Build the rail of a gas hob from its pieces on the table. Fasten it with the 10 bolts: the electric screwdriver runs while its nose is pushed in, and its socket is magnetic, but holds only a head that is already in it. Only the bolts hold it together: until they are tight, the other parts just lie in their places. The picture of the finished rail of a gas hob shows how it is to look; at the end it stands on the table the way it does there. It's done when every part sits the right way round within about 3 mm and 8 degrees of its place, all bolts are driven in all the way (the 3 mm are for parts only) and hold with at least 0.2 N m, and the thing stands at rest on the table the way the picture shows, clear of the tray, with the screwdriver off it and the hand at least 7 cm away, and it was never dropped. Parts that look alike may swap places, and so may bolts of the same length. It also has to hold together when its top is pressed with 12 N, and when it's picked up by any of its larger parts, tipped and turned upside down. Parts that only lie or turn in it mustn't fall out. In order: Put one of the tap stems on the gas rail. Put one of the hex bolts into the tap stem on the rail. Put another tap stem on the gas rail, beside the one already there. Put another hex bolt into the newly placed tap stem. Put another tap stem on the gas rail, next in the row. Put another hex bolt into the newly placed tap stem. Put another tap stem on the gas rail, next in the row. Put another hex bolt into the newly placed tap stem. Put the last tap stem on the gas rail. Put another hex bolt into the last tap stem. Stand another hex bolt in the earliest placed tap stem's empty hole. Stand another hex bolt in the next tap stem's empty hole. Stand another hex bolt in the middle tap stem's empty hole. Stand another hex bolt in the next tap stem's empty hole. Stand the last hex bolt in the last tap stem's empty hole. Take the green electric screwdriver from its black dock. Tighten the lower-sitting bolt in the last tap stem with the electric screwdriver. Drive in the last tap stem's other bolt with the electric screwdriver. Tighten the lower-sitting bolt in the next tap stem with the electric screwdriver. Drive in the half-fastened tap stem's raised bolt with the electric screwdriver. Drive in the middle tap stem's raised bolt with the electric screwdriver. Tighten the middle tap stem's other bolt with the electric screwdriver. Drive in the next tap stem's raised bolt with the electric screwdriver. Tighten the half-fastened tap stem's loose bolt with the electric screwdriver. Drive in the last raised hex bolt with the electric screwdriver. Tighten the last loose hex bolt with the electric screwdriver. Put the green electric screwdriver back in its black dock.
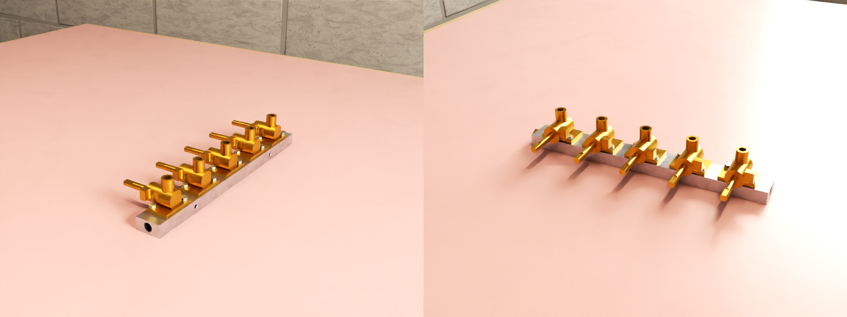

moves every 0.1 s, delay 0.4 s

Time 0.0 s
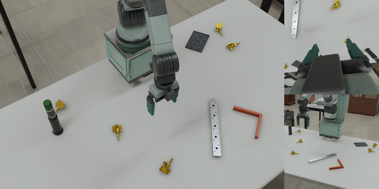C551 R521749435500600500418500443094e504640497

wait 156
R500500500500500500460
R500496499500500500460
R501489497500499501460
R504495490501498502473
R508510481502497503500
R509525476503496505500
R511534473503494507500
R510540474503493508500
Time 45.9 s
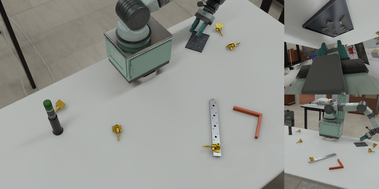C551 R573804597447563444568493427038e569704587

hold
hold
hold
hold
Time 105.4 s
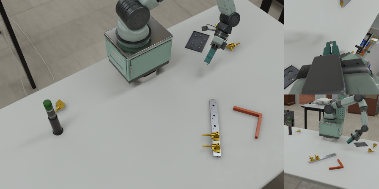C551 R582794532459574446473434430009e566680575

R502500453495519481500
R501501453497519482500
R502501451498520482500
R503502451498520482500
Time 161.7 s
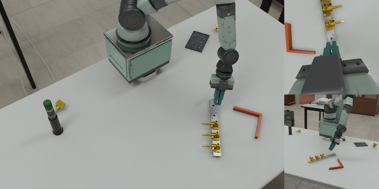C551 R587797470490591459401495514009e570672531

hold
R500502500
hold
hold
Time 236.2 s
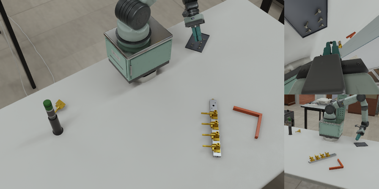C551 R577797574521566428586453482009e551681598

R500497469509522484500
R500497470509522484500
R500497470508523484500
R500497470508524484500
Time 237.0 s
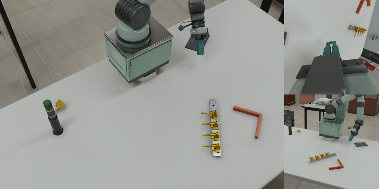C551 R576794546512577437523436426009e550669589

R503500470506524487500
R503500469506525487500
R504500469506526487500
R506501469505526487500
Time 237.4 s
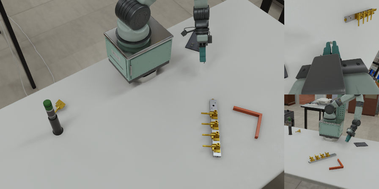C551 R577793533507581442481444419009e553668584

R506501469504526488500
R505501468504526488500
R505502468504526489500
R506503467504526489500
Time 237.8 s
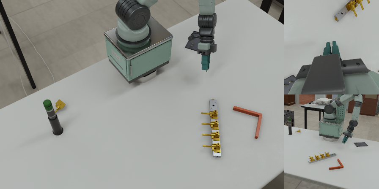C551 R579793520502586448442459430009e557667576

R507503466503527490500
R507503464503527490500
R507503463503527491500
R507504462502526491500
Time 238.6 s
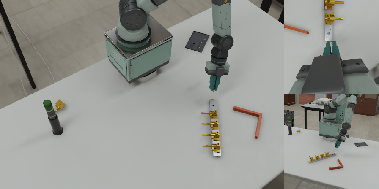C551 R585795490492591460401490496009e567668543

R503511487500508497500
R501509495
R500505499
R500501500500500500500
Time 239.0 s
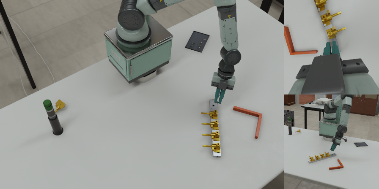C551 R588798475488593464404498528009e569672527

hold
hold
hold
hold
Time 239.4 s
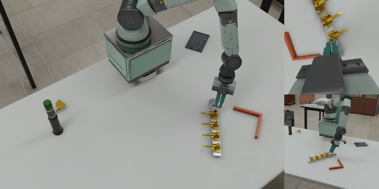C551 R589802473488593465406500533009e570675523

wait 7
R500501500
R500502500
R500504500
R500505500
R500506500
R500506500
R500506500
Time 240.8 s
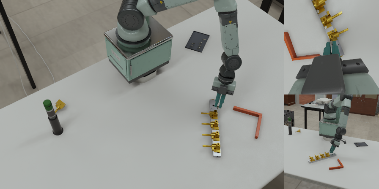C551 R589802473488593465406500533009e571675523

R500506500
R500506500
R500506500
R500505500
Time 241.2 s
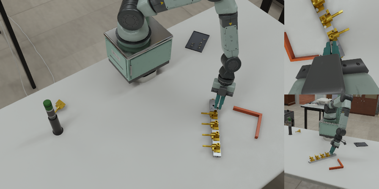C551 R589805473488593465406500533009e572677523

R500505500
R500504500
R500503500
R500503500
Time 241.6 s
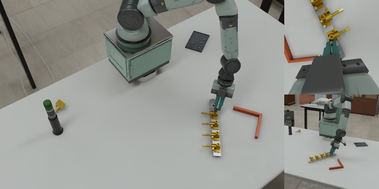C551 R589807473488593465406500533009e573680523

R500503500
R500503500
R500502500
R500502500
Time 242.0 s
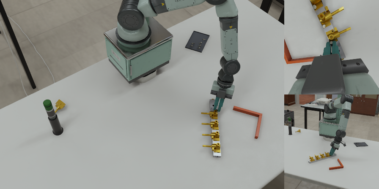C551 R589809473488593465406500533009e574681523

R500502500
R500502500
hold
hold
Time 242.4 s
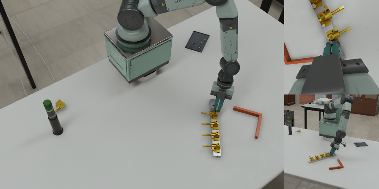C551 R589810473488593465406500533009e574682523

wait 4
R500500500500501500514
R500500500500501500504
hold
R500497501
R501493503
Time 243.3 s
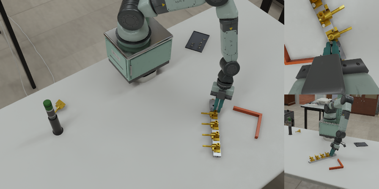C551 R589811473488593465406500533009e574683523

R502489504
R502486505500500500526
R502487505
R502490504
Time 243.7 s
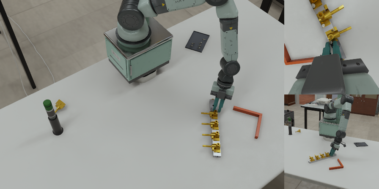C551 R589810473488593465406500534013e574682523

R501495502
hold
hold
hold
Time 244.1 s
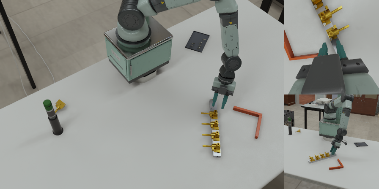C551 R589804475488593465406500534038e572678525

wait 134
R499498500500499500518
R499491500
R498482500501498499500
R493471500503497499500
R486464501504495500500e471463488
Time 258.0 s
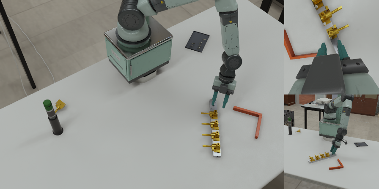C551 R590804476488593465406500534039e572677525

R476460501505493502500
R467461501506492503500
R459465502507491504500
R453471502507490505500
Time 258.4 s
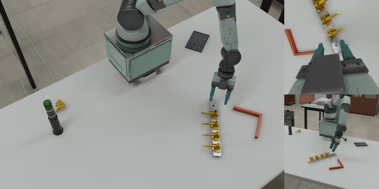C551 R587794476490594467405500530057e567670524

R451476502508490506500
R448478502508490506500
R448482502509490506500
R446484502509490506500
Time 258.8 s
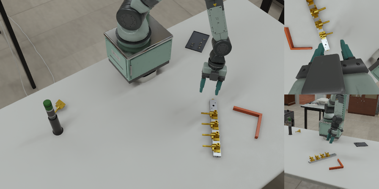C551 R572778476490596474402494517057e550652518

R445485502510491505500
R446487502510492504500
R446489501510492503500
R445490502510492502500
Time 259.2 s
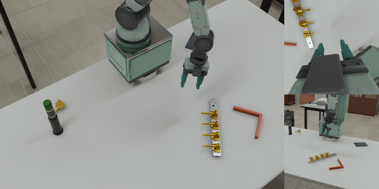C551 R550769477485597484401485500057e532642514

R445491503510493501500
R447492502510495500500
R446494502510496499500
R446496501509496498500
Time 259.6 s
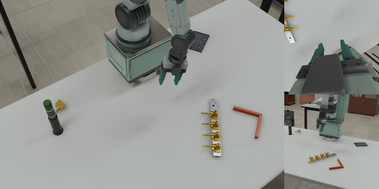C551 R526764477481598496403481485057e515636513

R445497502509497497500
R446499502509498496500
R445502502508498494500
R447504501507497493500
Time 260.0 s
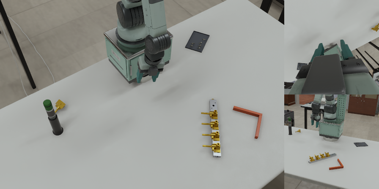C551 R503761478483598509404485475057e503633513

R447504501507497493500
R447506500505496492500
R446508500503495491500
R446509500502494491500
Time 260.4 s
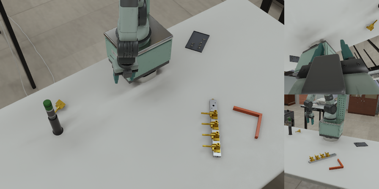C551 R480761479490597520404496471057e493634510

R448511500501493491500
R449512499499492491500e458517489
R448514499498491492500
R449516500497491492500
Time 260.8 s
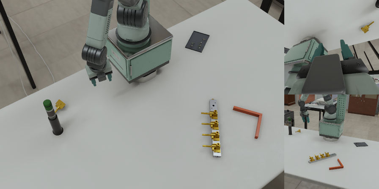C551 R457764479501596527407511466057e481638502

R449519500496490492500
R451522500495490492500
R454527499495490493500
R458532500495489493500
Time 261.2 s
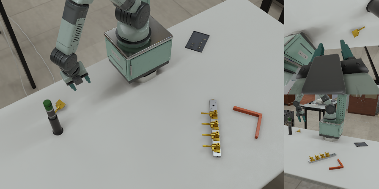C551 R434769479511596526414523455057e463645497

R463538501496489493500
R471541501496490493500
R483538500497491493500
R491533501498492494500
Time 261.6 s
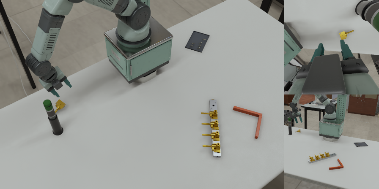C551 R414780478519595523425529441057e444656495

R498522501499495496500
R500514501499497498500
R501506500
R501502500
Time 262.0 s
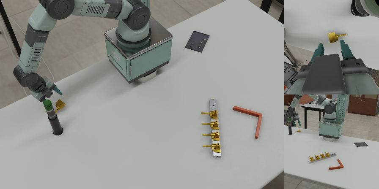C551 R403796479527594522438534429057e428674495

hold
hold
hold
hold
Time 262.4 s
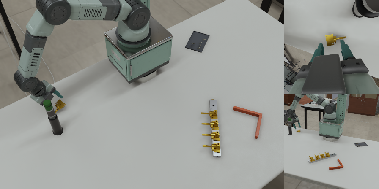C551 R403801479529593522442535426057e424680494

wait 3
R500500500500500500494
R501504501500501500500
R504510502500503500500
R505513503500503500500
R504513503
R503511503
R503508502
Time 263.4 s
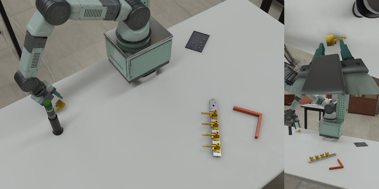C551 R404803479529593521441535427051e424680494

R502505501
R502504500
R501502500
hold
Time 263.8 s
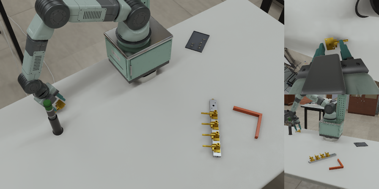C551 R405808480529593521440535428051e422683494

R500500500500500500460
R500500500500500500460
R500500500500500500460
R500500500500500500460
R500500500500500500490
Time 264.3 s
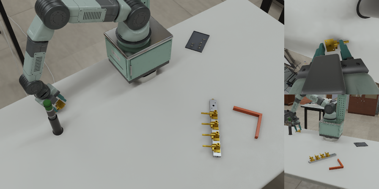C551 R406809481529593521440535428051e422684493

R500500500500500500490
R500500500500500500490
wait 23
R500493500
R501485500500501500500
R513479498501504502500
R528478497502507504500
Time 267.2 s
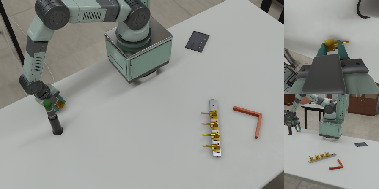C551 R406809481530593521440535428038e422684493

R541481496504510506500
R549486495505513507500
R553490494506515508500
R552492495507517508500
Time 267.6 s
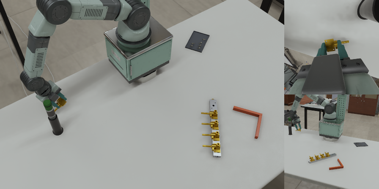C551 R410803480528594520436534431038e425679494

R553493496508518508500
R553494497509518508500
R553496498510518508500
R554496498511519508500
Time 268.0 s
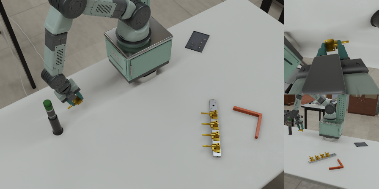C551 R431797478522595522420530448038e440667487

R554497499512520507500
R554497499512521505500
R554498499512521504500
R555500500513521503500
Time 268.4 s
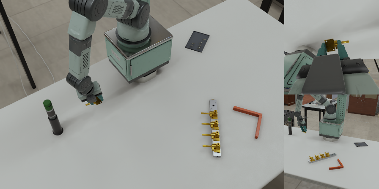C551 R454795477517594530406524476038e459662477

R557501500514521502500
R555501499514520501500
R556502499513520500500
R558503499513521498500
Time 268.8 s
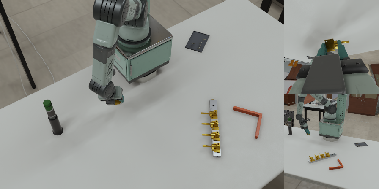C551 R478794477520589541402517510038e478663470

R559504498513520497500
R559505497512519496500
R558506497511519496500
R558508495510518495500
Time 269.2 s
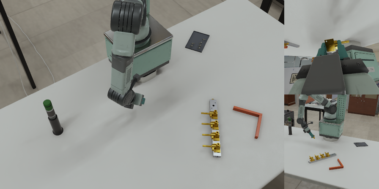C551 R502795477532580550409510541038e490668465

R556511495509516494500
R555514495508515494500
R544518495506513495500e505531487
R530521495504510496500
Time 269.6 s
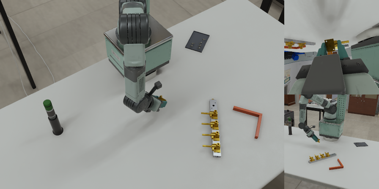C551 R527798477550569552425504566038e496675460

R516520497502506497500
R505515499
R500508499
R499503499
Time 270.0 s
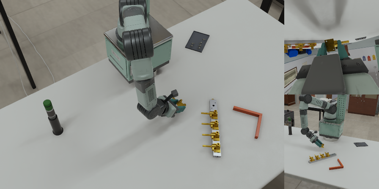C551 R547804475564560548440500580038e499687454

hold
hold
hold
hold
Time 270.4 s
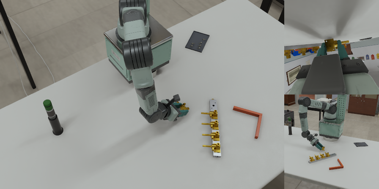C551 R550810475567558546443500582038e499695451

R500500500
R500502500
R500503499
R500503499
R500503500
R500503500
R500500500
